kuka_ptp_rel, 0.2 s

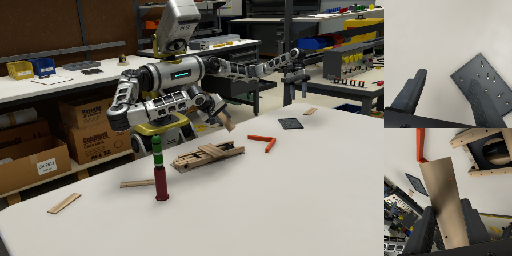R joints 72 42 -72 113 -74 58 87, 378 4 925, -10 75 -65, -46 -61 -64, 34. L joints 8 70 19 91 90 -98 87, 403 480 921, 30 -34 -89, -95 0 -32, 56. Torso joints 326. Base. Camera 1396 -961 1398, -74 58 -34, 63 77 -7

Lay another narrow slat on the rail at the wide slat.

R: PTP_REL {A1 2.52, A2 0.80, A3 -2.14, A4 1.13, A5 -2.42, A6 5.11, A7 0.55}
R: GRIP(0.0)
L: PTP_REL {A1 -1.38, A2 2.66, A3 -1.33, A4 -5.25, A5 -4.43, A6 0.20, A7 -3.08}
